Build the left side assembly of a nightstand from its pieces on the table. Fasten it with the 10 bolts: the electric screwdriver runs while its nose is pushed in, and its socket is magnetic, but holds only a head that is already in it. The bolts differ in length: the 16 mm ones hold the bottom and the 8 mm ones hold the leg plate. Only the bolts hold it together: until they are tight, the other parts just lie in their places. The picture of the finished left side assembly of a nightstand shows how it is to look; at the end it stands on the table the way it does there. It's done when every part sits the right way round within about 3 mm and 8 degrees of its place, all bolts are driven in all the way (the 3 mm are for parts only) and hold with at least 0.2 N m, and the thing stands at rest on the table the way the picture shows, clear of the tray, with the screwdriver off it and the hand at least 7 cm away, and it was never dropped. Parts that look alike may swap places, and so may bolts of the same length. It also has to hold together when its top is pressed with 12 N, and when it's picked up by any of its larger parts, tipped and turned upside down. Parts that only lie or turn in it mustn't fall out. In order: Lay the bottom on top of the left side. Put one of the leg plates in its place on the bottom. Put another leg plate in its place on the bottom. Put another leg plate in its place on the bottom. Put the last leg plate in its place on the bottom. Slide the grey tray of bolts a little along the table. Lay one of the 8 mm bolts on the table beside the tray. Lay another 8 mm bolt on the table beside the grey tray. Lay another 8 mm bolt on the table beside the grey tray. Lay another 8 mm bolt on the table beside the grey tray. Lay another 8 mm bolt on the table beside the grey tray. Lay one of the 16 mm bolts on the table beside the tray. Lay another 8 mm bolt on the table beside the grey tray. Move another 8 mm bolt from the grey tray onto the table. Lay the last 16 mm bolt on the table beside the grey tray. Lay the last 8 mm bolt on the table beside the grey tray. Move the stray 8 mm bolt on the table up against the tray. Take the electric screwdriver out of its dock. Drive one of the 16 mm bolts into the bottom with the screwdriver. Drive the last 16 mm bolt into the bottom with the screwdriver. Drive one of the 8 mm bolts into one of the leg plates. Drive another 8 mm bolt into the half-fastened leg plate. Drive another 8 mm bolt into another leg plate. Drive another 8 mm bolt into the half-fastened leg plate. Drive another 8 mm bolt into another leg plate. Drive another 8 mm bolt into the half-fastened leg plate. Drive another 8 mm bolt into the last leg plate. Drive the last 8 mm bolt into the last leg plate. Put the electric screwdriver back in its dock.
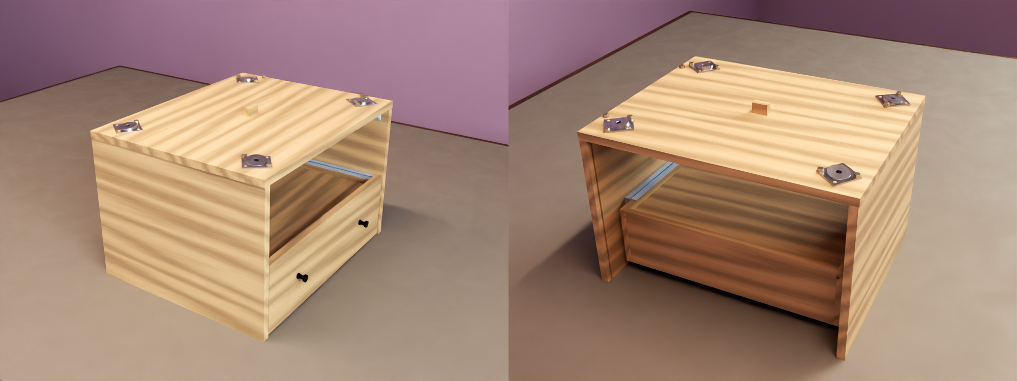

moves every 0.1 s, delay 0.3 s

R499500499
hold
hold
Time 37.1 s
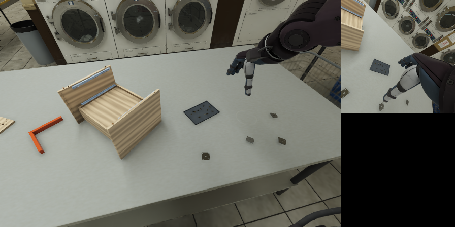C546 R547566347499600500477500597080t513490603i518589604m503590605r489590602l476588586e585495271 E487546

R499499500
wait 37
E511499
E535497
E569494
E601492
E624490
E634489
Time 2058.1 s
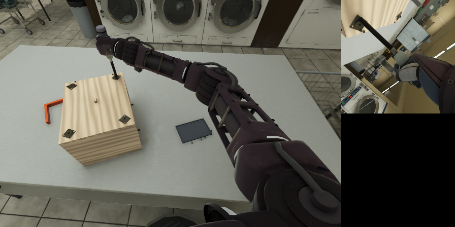C551 R441575400482509598403513481000t529553586i516530559m505529559r492525555l482525554e528568329 E474551

R499501498
R499501498i502509487
R500499499
hold
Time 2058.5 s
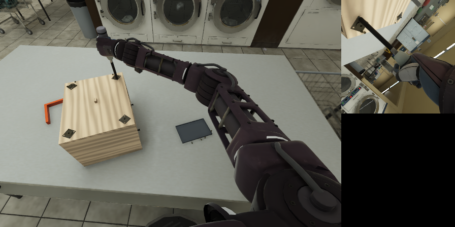C551 R441576400482509598403513481000t529553586i516530559m505529559r492525555l482525554e528569329 E474551

hold
hold
R499499498i501509487
hold
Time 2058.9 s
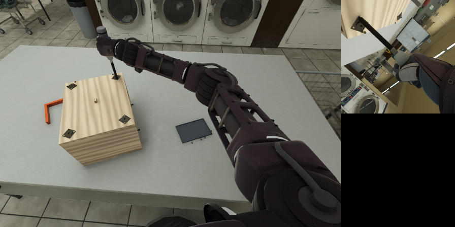C551 R441576401482509598403513481000t530553586i517530559m505529559r493525555l482525554e528568329 E474551

Rm500510492
hold
R500501498
R500502498
R500503498
R499503499m500509491l499509486
R499503499
hold
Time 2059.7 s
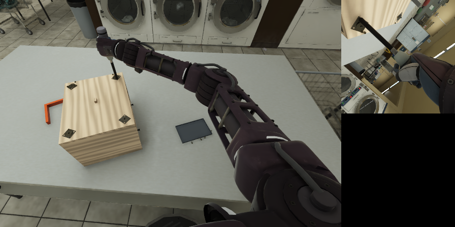C551 R441576401482509598403513481000t530553586i517530559m505529559r493525555l482525554e528569329 E474551

R499503498
hold
R499504498
hold
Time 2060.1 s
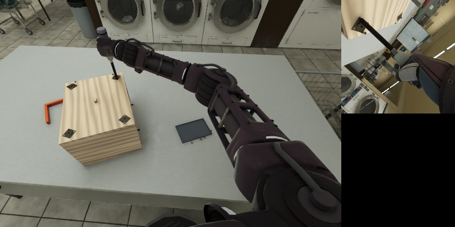C551 R441576401482509598403513481000t530553586i517530559m505529559r492525555l482524553e528569329 E474551

Rl500509486
hold
hold
hold
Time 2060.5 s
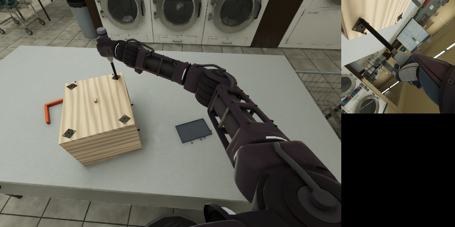C551 R440577401482509598403513481000t530553586i517530559m505529559r492525555l482524553e528569329 E474551

Ri501509487
R499503499
hold
R499503498
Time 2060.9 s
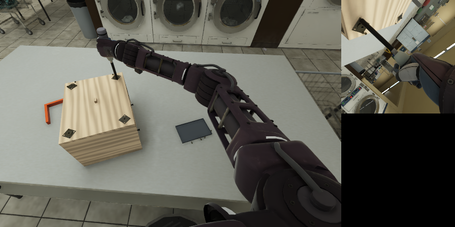C551 R440577401482509598403513481000t530553586i517530559m505529559r492525555l482524553e528569329 E474551

hold
R500504498
hold
hold
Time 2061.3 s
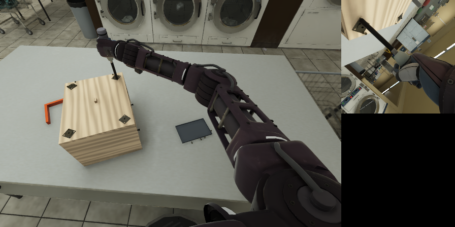C551 R440577401482509598403513481000t530553586i517530559m505529559r492525555l482524553e528569329 E474551

Rl501509486
hold
hold
R499503499
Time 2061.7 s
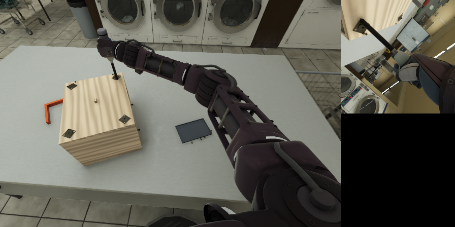C551 R441577401482509598403513481000t530553586i517530559m505529559r492525555l482524553e528569329 E474551

hold
R499503498
hold
hold
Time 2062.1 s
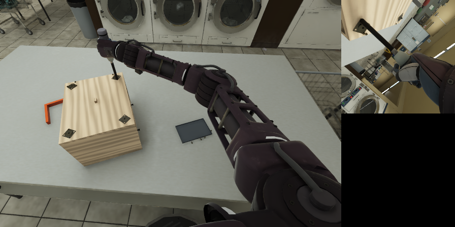C551 R441577401482509598403513481000t530553586i517530559m505529559r492525555l482525553e528569329 E474551

hold
Rl500509486
hold
hold
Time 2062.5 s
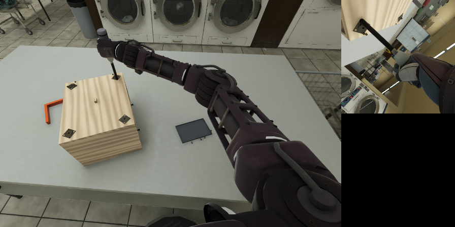C551 R440578401481509598403513480000t530553586i517530559m505529559r492526555l482525554e528569329 E474551

R499501499m499509491
R499497498
R499492497
R500487495
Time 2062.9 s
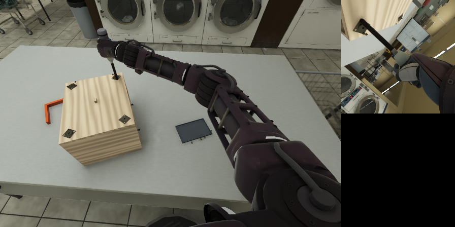C551 R441578401482509598403513480000t530553586i517530559m505529559r492526555l482525554e528569329 E474551

R501484494m500509491l499509486
R501490494
hold
hold
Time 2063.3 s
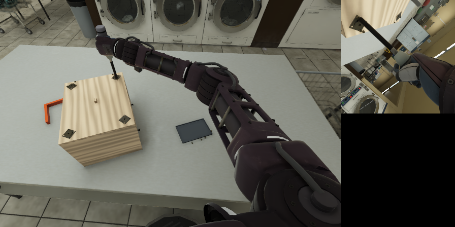C551 R441574400482509598403513481000t530553586i517530559m504529559r493526555l482525554e529568328 E474551

R499499499
hold
hold
hold
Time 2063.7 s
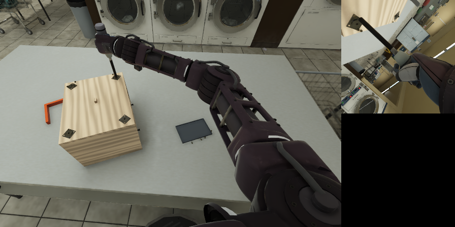C551 R441573399482509598403513481000t530553586i517530559m504529559r493525555l482525554e529567329 E474551

hold
hold
hold
hold
hold
hold
hold
Rm500509491
Rl500509486
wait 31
Ri500509486
hold
hold
Rl501509486
hold
Ri501509487
Rl500509486
hold
hold
hold
hold
hold
hold
hold
hold
Ri502509487l499509486
hold
hold
hold
hold
Ri501509487
hold
hold
hold
hold
hold
hold
hold
hold
hold
Rl500509486
hold
hold
hold
hold
hold
hold
hold
hold
hold
Ri500509487
hold
hold
Ri501509487
hold
hold
hold
hold
hold
hold
hold
hold
hold
hold
R499497498
R499489498
R500482498
R500485498
hold
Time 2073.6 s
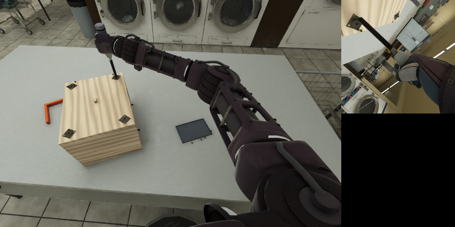C551 R441573399482509598403513481000t529553586i516530559m505529559r493525555l482525554e529567329 E474551

Ri502509487
hold
hold
Ri501509487
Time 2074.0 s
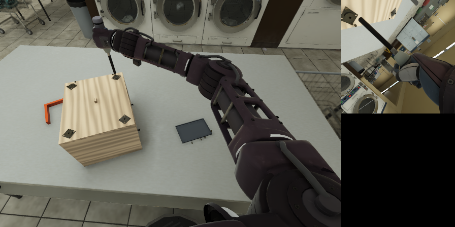C551 R441568399482509598403513481000t529553586i516530559m505529559r493525555l482525554e530563330 E474551

hold
B498497500
B494489500
B490482500
B491483500
hold
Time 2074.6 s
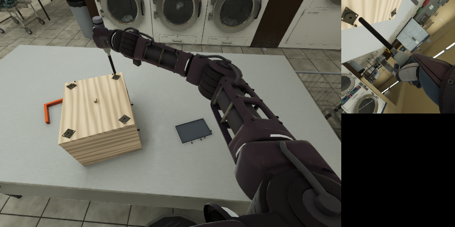C551 R441568399482509598403514481000t530553586i517530559m505529559r493525555l482525553e530563330 E474551

hold
Rl501509486
hold
hold
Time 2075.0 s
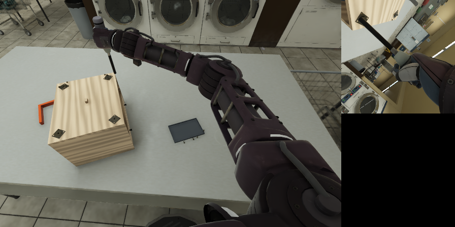C551 R440568399482509598403513481000t530553586i517530559m505529559r493525555l482525553e527564330 E474551

Rl500509486
Rm499510492
hold
hold
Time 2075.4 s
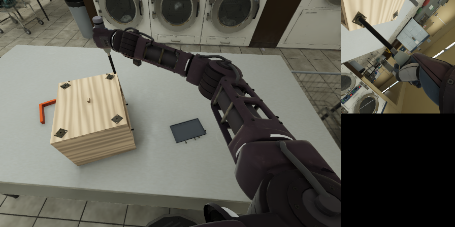C551 R441568399482509598403513481000t530553586i517530559m505529559r493525555l482525554e530563330 E474551

hold
hold
Rm500509491
hold
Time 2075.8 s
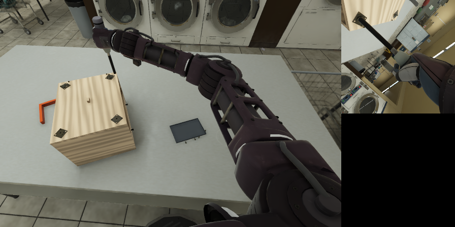C551 R441568399482509598403513481000t530553586i517530559m504529559r493525555l482525554e530563330 E474551

hold
Rl499509487
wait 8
Ri500509487m500509491l500509486
hold
hold
hold
Ri501509487r498510490
hold
hold
hold
hold
Rr499510490
R504499497498501501500
R520502493490506504500
R537505489482510506500
R546507487479512508500
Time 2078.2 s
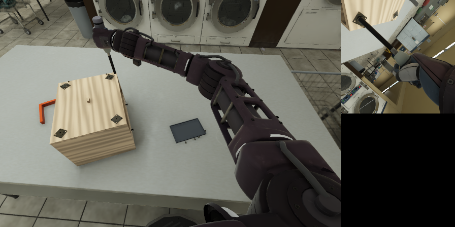C551 R441568399482509598403513481000t529553586i516530559m505529559r492525555l482525554e530563330 E474551

R548508487479513508500
R548508488478513508500i502509487
R548508489478513508500r499510490
R548509489479513507500
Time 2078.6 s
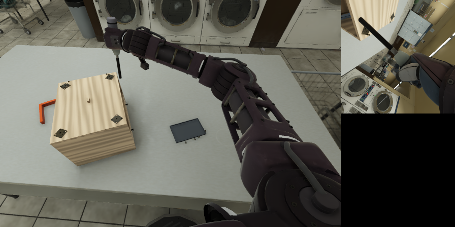C551 R454571396492528596400502491000t529553586i516530559m505529559r492525555l482525554e540566329 E474551

R546511488480513506500
R545515489481512504500
R544519490482512503500
R543520489482512502500
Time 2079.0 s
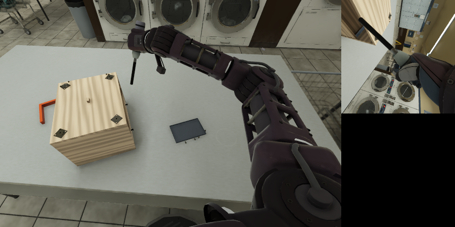C551 R475576391504555583401491510000t530553586i517530559m505529559r492525555l482525553e555566326 E474551

R542520488482512502500
R543520488482512502500i501509488
R542521488483511502500
R542523488485512501500
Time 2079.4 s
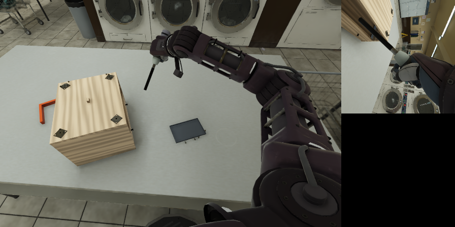C551 R493584386513575565405491529000t530553586i517530559m505529559r492525555l482525553e567565321 E474551

R542524489487512500500
R540525489488512499500r500510491
R540527489489512498500
R539527489490512498500
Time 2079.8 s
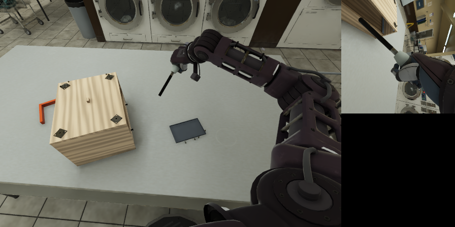C551 R512594381520588543412497547000t530553586i517530559m505529559r492525555l482525553e578564315 E474551

R539527489490512498500
R539528490490512498500
R538528491490512498500r499510490
R537529490491513498500
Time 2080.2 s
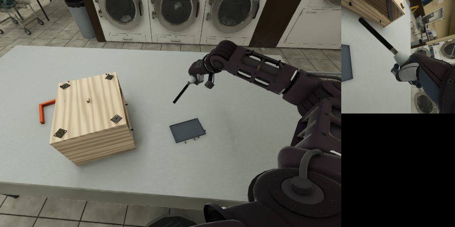C551 R529606376527593524421507561000t530553586i517530559m505529559r493526555l482525553e586563309 E474551

R535530490493513497500
R535532489495513497500r498510491
R535533489496513497500i500509487
R536532489496513498500
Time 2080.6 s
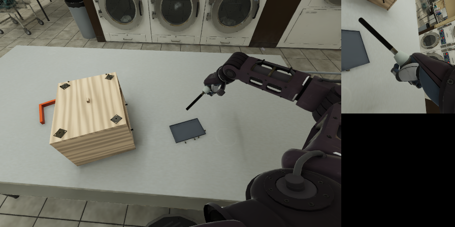C551 R546618372532594505433519572000t530553586i517530559m505529559r493526555l482525553e591561304 E474551

R536531488496513498500
R536532488496513497500i501509487
R533531489496512497500
R527530491496511498500r499510490
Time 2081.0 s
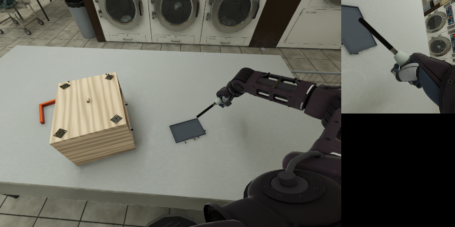C551 R561633368536593492449527582000t529553586i516530559m505529559r492526555l482525553e593562301 E474551

R519526493497508499500
R507521495499504499500e495508504
R499514497
R496506499
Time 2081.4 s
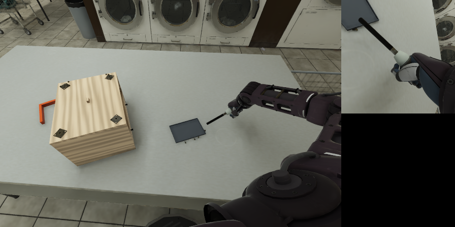C551 R575646363536591480466533588000t529553586i516530559m505529559r492526555l482525553e593565300 E474551

hold
hold
hold
hold
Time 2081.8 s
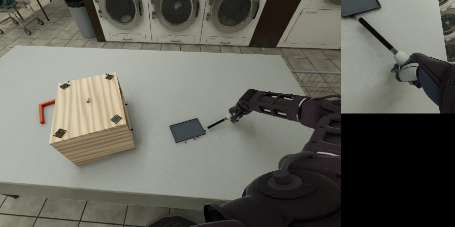C551 R577653362536590477469535588000t529553586i516530559m505529559r492526555l482525553e592567301 E474551

hold
hold
hold
hold
hold
Ri502509487
hold
hold
hold
hold
Ri501509487
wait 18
Ri500509486
hold
hold
hold
Rr500510490
hold
Ri501509487
hold
Rm500510492
Rr499510490
hold
hold
Rr498510491
hold
hold
Ri502509487m500509491
Rr499510490
hold
R496499498
R493499497501501501500
R492499497
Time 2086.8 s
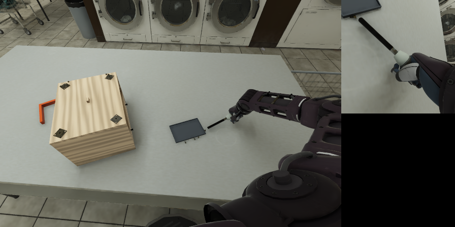C551 R577653362536590477469535589000t530553586i517530559m505529559r492526555l482525553e592567301 E474551

R493498497500500501500
R493499496
R494500497i501509487
R495500498
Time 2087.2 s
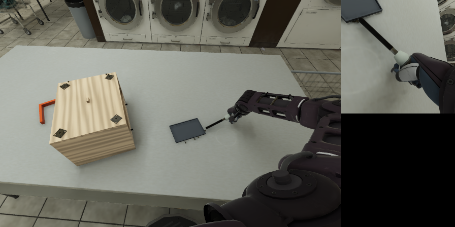C551 R575653361536591478469534589000t530553586i517530559m505529559r492525555l482525553e592567301 E474551

Rm499509491
hold
hold
hold
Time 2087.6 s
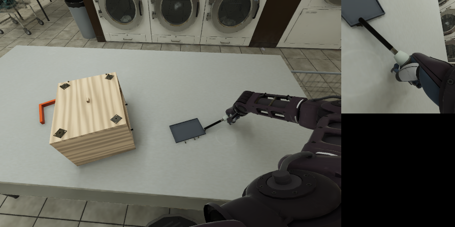C551 R573654360535591477469534589000t530553586i517530559m505529559r492525555l482525553e592568301 E474551

hold
R499499499
hold
R499500499
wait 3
R499500499l501509486
Ri500509487m500509492
hold
R499499499l500509486
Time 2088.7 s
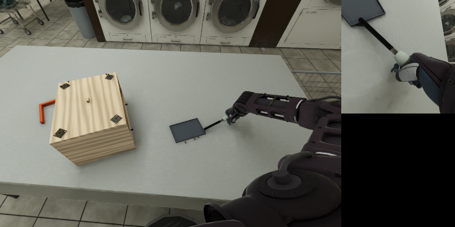C551 R573654360535591477469534589000t530553586i517530559m504529559r492525555l482525553e592568301 E474551

R499500499
hold
R499498499i501509487
hold
Rm500509491
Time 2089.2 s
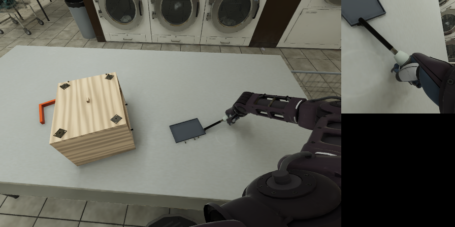C551 R573655360535591477469534589000t529553586i516530559m504529559r492525555l482525553e591568301 E474551

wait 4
Rl499509487
R500499500
hold
Ri502509487
R500499500
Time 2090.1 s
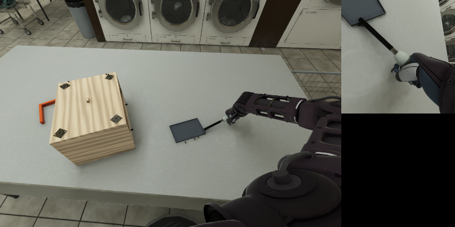C551 R573655360535591477469534589000t529553586i516530559m505529559r492525555l482525553e591568301 E474551

hold
R500499499
R500499499
Ri501509487
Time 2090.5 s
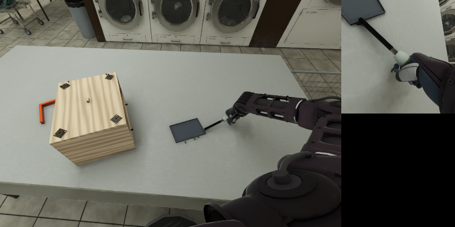C551 R573655360535591477469534589000t530553586i517530559m505529559r492526555l482525553e591568301 E474551

R500499500
R500500500
Rl500509486
R500499499
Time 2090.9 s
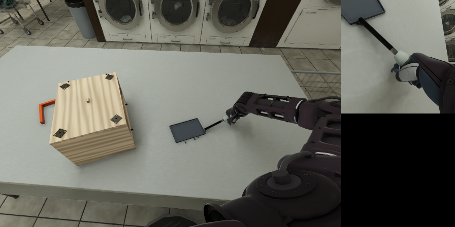C551 R573655360535591477469534589000t530553586i517530559m505529559r492525555l482525553e591568301 E474551

hold
R500499499
hold
R500499500
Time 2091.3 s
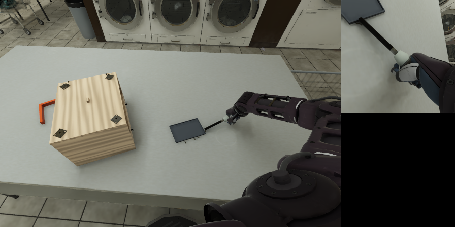C551 R574655361535591477469534589000t530553586i517530559m505529559r492525555l482525553e591568301 E474551

hold
Rr500510491
R499499499
hold
